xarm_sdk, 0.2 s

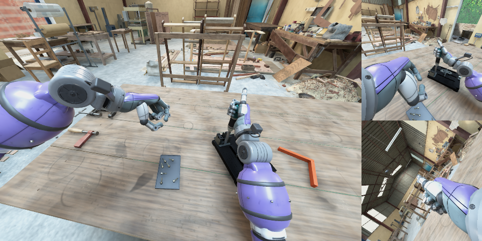R 622 -85 248, 64 76 13, 76 -65 7, 0, tips 64 96 79, 22 35 62, 5 31 59, -11 30 56. L 434 109 256, -16 -57 -81, -95 30 -2, 4, tips 18 -33 106, 18 -61 108, 7 -43 74, -10 -40 66. Base. Head 10 42. Camera 182 15 514, 73 13 -67, 18 -98 0
right.set_servo_cartesian([622.1, -84.6, 248.2, 29.2, -81.6, -159.4])
right.set_gripper_position(0)
right.move_thumb(64.3, 96.0, 79.4)
right.move_index(22.2, 34.8, 61.7)
right.move_middle(5.1, 31.4, 59.5)
right.move_ring(-11.2, 29.8, 56.4)
left.set_servo_cartesian([433.9, 109.2, 256.3, -178.3, -36.3, -108.6])
left.set_gripper_position(36)
left.move_thumb(17.6, -33.2, 105.9)
left.move_index(17.9, -61.4, 107.5)
left.move_middle(6.5, -43.0, 74.2)
left.move_ring(-10.1, -40.3, 65.8)
base.move(0.0, 0.0, 0.0)
head.move(10.2, 42.1)

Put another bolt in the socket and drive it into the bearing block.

right.set_servo_cartesian([622.0, -83.6, 271.5, 25.9, -80.7, -156.4])
right.move_thumb(64.4, 96.0, 79.4)
right.move_index(21.9, 37.6, 59.6)
right.move_middle(5.0, 36.1, 55.8)
right.move_ring(-11.2, 31.9, 52.6)
left.set_servo_cartesian([426.8, 113.6, 209.4, -176.9, -30.7, -117.4])
left.set_gripper_position(0)
left.move_thumb(17.6, -39.2, 102.9)
left.move_index(18.9, -55.4, 104.5)
left.move_middle(6.5, -43.0, 71.4)
left.move_ring(-10.1, -40.3, 62.9)
base.move(0.0, -0.2, 0.0)
